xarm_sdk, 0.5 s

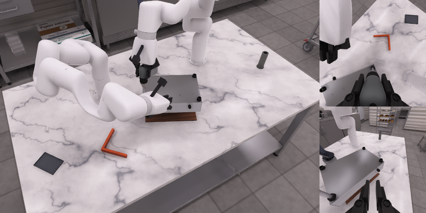R 501 -179 284, -30 81 -50, 94 34 1, 13. L 360 -212 345, 23 -27 -94, -76 -65 0, 36. Camera 1110 -552 1049, -58 33 -75, 49 87 0
right.set_servo_cartesian([501.3, -179.1, 283.9, 179.3, -60.0, 110.8])
right.set_gripper_position(124)
left.set_servo_cartesian([359.6, -212.0, 345.0, -180.0, -20.6, -49.3])
left.set_gripper_position(344)

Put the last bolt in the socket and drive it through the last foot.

right.set_servo_cartesian([501.3, -179.2, 283.9, 179.2, -60.1, 110.9])
left.set_servo_cartesian([360.6, -211.5, 337.3, -180.2, -19.8, -49.2])
left.set_gripper_position(0)
